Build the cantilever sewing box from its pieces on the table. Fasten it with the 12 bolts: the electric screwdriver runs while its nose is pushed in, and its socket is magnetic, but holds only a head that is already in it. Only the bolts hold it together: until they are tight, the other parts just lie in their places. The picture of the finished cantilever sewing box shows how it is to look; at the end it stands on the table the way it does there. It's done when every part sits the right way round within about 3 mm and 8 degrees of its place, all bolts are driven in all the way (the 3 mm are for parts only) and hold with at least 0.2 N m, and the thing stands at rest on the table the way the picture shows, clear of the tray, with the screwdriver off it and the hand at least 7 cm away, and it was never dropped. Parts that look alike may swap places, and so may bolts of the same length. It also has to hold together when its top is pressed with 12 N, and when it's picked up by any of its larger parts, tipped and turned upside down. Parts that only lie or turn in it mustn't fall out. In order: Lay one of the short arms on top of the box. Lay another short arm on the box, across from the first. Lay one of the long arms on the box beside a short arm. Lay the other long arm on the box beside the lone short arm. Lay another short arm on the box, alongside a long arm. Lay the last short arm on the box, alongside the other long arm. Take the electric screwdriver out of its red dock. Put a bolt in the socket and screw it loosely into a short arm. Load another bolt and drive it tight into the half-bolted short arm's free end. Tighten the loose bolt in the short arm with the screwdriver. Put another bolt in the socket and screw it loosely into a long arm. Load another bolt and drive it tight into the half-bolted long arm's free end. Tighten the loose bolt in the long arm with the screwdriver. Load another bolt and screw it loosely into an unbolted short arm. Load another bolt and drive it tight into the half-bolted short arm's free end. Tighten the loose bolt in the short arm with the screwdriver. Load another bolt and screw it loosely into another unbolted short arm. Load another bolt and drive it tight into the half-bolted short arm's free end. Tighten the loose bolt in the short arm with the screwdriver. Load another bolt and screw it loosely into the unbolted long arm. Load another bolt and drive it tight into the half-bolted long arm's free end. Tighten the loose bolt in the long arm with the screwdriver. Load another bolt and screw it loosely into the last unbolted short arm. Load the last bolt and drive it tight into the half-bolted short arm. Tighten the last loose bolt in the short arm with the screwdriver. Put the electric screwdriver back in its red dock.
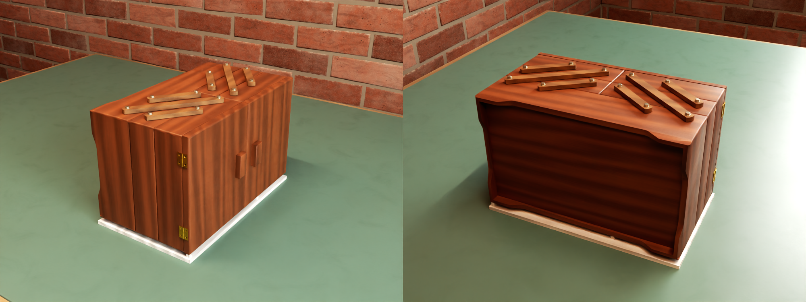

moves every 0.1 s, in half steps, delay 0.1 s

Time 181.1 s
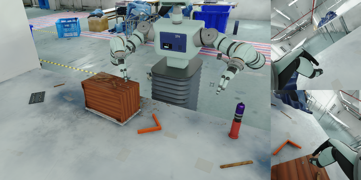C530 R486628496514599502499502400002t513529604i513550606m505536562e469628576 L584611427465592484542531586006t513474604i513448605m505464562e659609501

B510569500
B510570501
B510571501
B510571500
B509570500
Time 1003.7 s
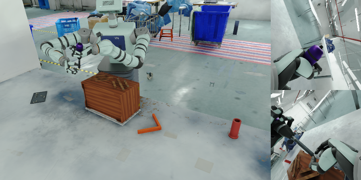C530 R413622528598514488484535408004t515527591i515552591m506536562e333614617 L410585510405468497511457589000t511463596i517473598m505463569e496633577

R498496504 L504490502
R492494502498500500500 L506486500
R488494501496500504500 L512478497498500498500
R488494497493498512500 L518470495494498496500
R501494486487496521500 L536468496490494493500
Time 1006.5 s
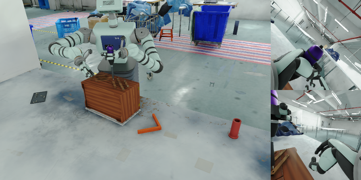C530 R434627509565572476492475403004t515527591i515552591m506536562e356610595 L449596515401496485485497599000t511463596i517473598m505463569e531646585

hold
hold
hold
hold
hold
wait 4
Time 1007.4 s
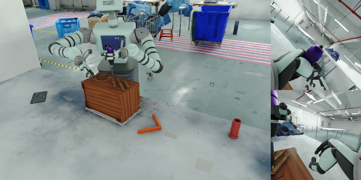C530 R434627509565572476492475403004t515527591i515552591m506536562e356610595 L449596515401496485485497599000t511463596i517473597m505463569e530646585

hold
hold
hold
Lt514485495i504518485
hold
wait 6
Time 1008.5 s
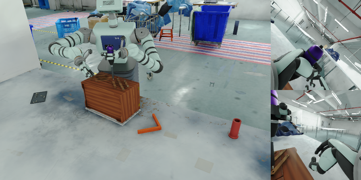C530 R434627509565572476492475403004t515527591i515552591m506536562e356610595 L449596515401496485485497599000t511463596i517473597m505463569e530646585

hold
hold
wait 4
Li504518486
hold
hold
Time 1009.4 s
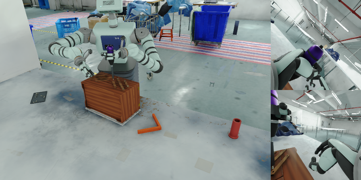C530 R434627509565572476492475403004t515527591i515552591m506536562e356610595 L449596515401496485485497599000t511463596i517473598m505463569e530646585

Li504519485
hold
hold
Li504519484
hold
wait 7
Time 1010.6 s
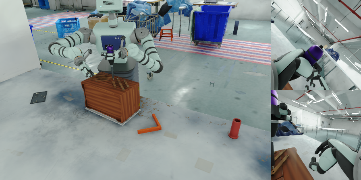C530 R434627509565572476492475403004t515527591i515552591m506536562e356610595 L449596515401496485485497599000t511463596i517473597m505463569e530646585

hold
hold
hold
Li504518485
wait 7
Lt514485494
L500498504i504518486
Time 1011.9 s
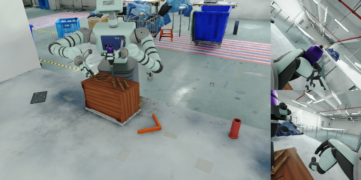C530 R434627509565572476492475403004t515527591i515552591m506536562e356610595 L449596515401496485485497599000t511463596i517473597m505463569e530646585

L502508502
L502514500
L500508502i504519485
L500502504
L500500502
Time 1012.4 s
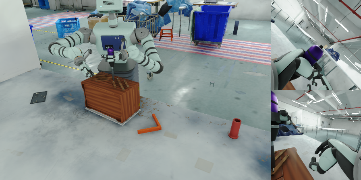C530 R434627509565572476492475403004t515527591i515552591m506536562e356610595 L449599515401496485485497599000t511463596i517473598m505463569e531648587

Li504519484
hold
L498500502500498500500
hold
L500498502
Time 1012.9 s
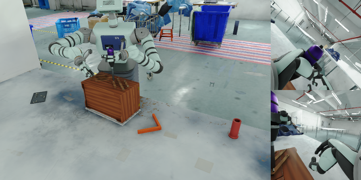C530 R434627509565572476492475403004t515527591i515552591m506536562e356610595 L449599515401497485485497599000t511463596i517473597m505463569e531648587

hold
hold
hold
Li504518485
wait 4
L500496502
L500492502
hold
L500492504i504518486
hold
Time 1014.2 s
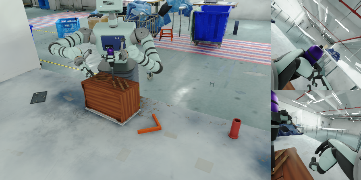C530 R434627509565572476492475403004t515527591i515552591m506536562e356610595 L449599515401496484485497599000t511463596i517473597m505463569e530648586

hold
Li504519485
hold
hold
Li504519484
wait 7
Lt514485495
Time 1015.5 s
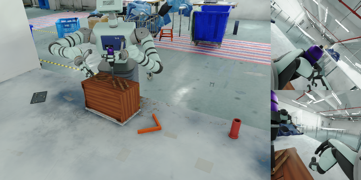C530 R434627509565572476492475403004t515527591i515552591m506536562e356610595 L449599515401496484485497599000t511463596i517473597m505463569e530648586

hold
Li504518485
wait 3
L498496506
hold
L498498504
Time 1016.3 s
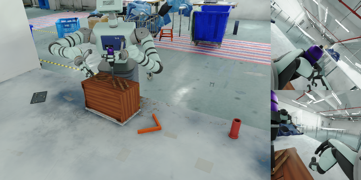C530 R434627509565572476492475403004t515527591i515552591m506536562e356610595 L449599515401496484485497599000t511463596i517473597m505463569e530648587

L498500502t514485494
hold
L500498504
Li504518486
hold
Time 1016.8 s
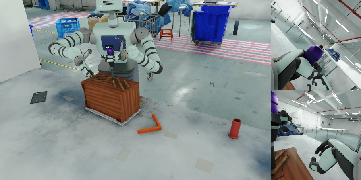C530 R434627509565572476492475403004t515527591i515552591m506536562e356610595 L449600515401496484485497599000t511463596i517473597m505463569e530648587

hold
Li504519485
hold
hold
hold
hold
hold
hold
hold
hold
hold
hold
Li504519484
hold
hold
hold
Li504519485
hold
L500498502
hold
hold
Lt514486495
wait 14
L498496504
hold
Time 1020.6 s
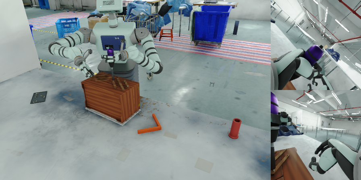C530 R434627509565572476492475403004t515527591i515552591m506536562e356610595 L449600515401496484485497599000t511463596i517473598m505463569e530648587

L498496504
L496496504
L496498504
L498500504
L500500504
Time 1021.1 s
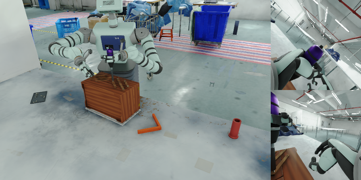C530 R434627509565572476492475403004t515527591i515552591m506536562e356610595 L448601515401496484485497599000t511463596i517473597m505463569e530649587

L500500504
L500502504
L504500502
L508500498
L510500493i504518485
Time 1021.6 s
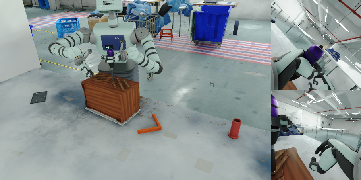C530 R434627509565572476492475404004t515527591i515552591m506536562e356610595 L449601515401496484485497599000t511463596i517473597m505463569e531649587

L508500496
hold
hold
L494498506
L492498508
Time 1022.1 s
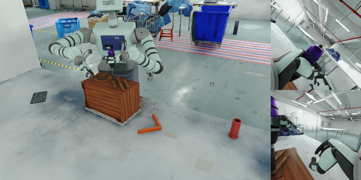C530 R434627509565572476492475404004t515527591i515552591m506536562e356610595 L450601515401496484484496599000t511463596i517473597m505463569e531649587

L494498506i504518486
hold
hold
Li504519485
hold
hold
Li504519484
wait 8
Li504518485
hold
hold
hold
hold
hold
hold
Li504518486
hold
Lt514485494
L500500502i504519485
L500502502
hold
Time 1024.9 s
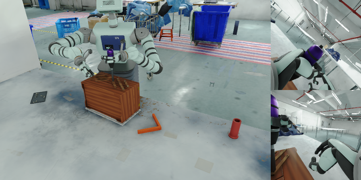C530 R434627509565572476492475404004t515527591i515552591m506536562e356610595 L449601515401496484485497599000t511463596i517473598m505463569e530649587

L500504502
Lt514486495
hold
hold
hold
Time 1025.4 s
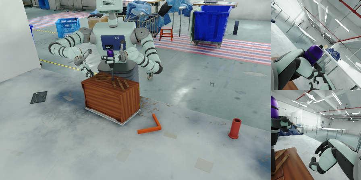C530 R434627509565572476492475404004t515527591i515552591m506536562e356610595 L449602515401497484485497599000t511463596i517473598m505463569e530649588

hold
hold
hold
hold
Li504519484
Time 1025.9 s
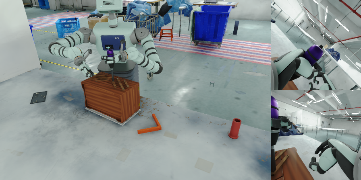C530 R434627509565572476492475404004t515527591i515552591m506536562e356610595 L449602515401497484485497599000t511463596i517473598m505463569e530649587

hold
hold
Li504519485
hold
hold
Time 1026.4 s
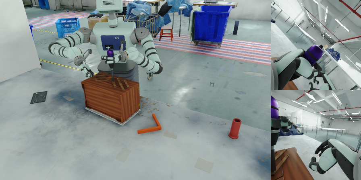C530 R434627509565572476492475404004t515527591i515552591m506536562e356610595 L449602515401497484485497599000t511463596i517473598m505463569e530649588

hold
hold
hold
hold
hold
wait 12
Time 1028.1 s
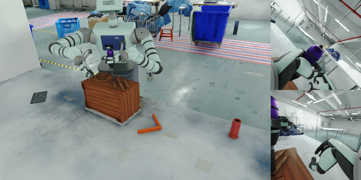C530 R434627509565572476492475404004t515527591i515552591m506536562e356610595 L449602515401497484485497599000t511463596i517473597m505463569e530649588

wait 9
Li504518485
hold
hold
hold
L500496502
L500490500
L500484500i504518486
L500478504
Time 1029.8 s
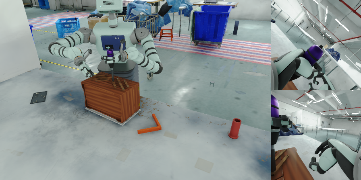C530 R434627509565572476492475403004t515527591i515552591m506536562e356610595 L449601515401496484485496599000t511463596i517473597m505463569e530649587

L500480506
L500486504i504519485
hold
hold
Li504519484
hold
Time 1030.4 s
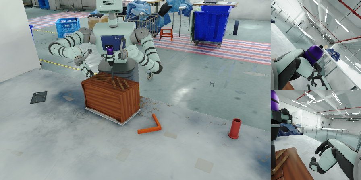C530 R434627509565572476492475403004t515527591i515552591m506536562e356610595 L449598515401496484485497599000t511463596i517473597m505463569e530648586

hold
hold
L500496504
hold
hold
hold
hold
Li504518485
hold
hold
hold
hold
hold
Li504518486
hold
Lt514485494
Li504519485
hold
hold
hold
hold
Lt514486495i504520484
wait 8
Re512536497
Re520568497
Re528576498 Le506494496
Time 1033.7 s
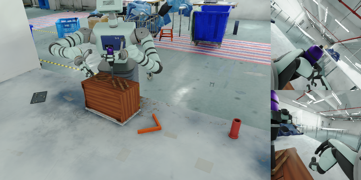C530 R434627509565572476492475403004t515527591i515552591m506536562e358617595 L449598515401496484485497599000t511463596i517473598m505463569e530648586

Re538576500
R502496504e546574502
Re552570501
Re560564501
R500498502e550546501
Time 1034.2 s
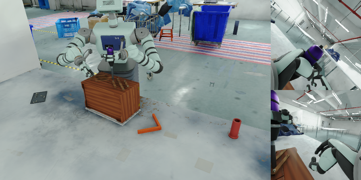C530 R434627509565572476492475403004t515527591i515552591m506536562e370636596 L449598515401496484485497599000t511463596i517473598m505463569e531647586

hold
hold
hold
hold
Li504519485
hold
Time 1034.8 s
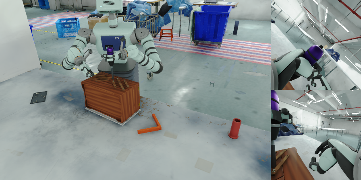C530 R434627509565572476492475404004t515527591i515552591m506536562e372639596 L449598515401496484485497599000t511463596i517473598m505463569e531647586

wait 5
Rt500499500i500501500
R490500509502504500500
R479504515502508500500
R457512526504516500500
R438520539508524502500
R424526544510530501500
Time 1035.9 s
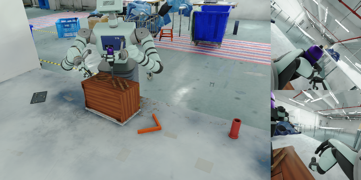C530 R428630513563573472483478404006t515526591i515552591m506536562e367643601 L449598515401496484485497599000t511463596i517473598m505463569e531647586

R416526545512532499500
R414528547512534499500
R413530549512536501500
R415532551512534501500
R417532551512534501500
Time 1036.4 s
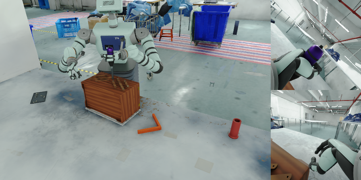C530 R404638525552576461453487413006t515526591i515553591m506536562e356652614 L449598515401496484485497599000t511463596i517473598m505463569e531647586

R419532548512534501500
R418534546512534501500
R418534544514536501500
R418532542514536501500
R418532544512534503500
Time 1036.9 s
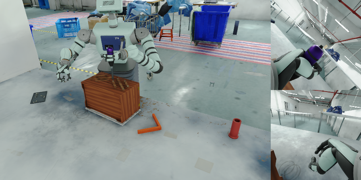C530 R381648537538581455427496431006t515526591i515553591m506536562e350658626 L449598515401496484485497599000t511463596i517473597m505463569e531647586

R418532546512534503500
R420532546512536501500
R420536546512536501500
R420536544512536501500
R420536544512536501500
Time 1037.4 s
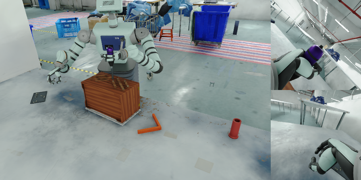C530 R358658549522586454409501458006t515526591i515553591m506536562e347663637 L449598515401496484485497599000t511463596i517473597m505463569e531647586

R420538546512536501500e494508532
R421540548514536501500
R420542546514534501500 Li504518485
R420542544512534501500
R420542542512536503500e493500522
